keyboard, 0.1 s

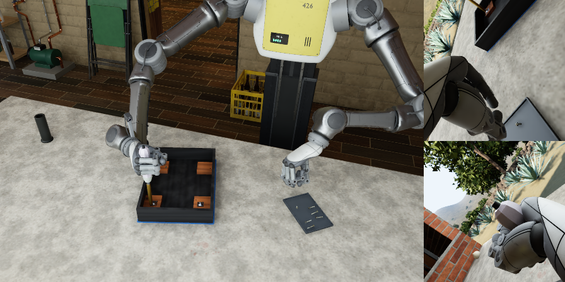R -119 649 789, 98 -4 -22, -22 -4 -98, 0, tips 23 66 114, 22 45 69, 5 43 69, -10 40 64. L 269 784 828, 8 94 -34, 97 0 24, 0, tips 18 -40 123, 19 -62 124, 7 -47 80, -11 -44 71. Base. Camera 863, 0 59 81, 100 0 0

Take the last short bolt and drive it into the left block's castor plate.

L> d2 f6 s8 i6 e2 j1 thumb 1 1 0
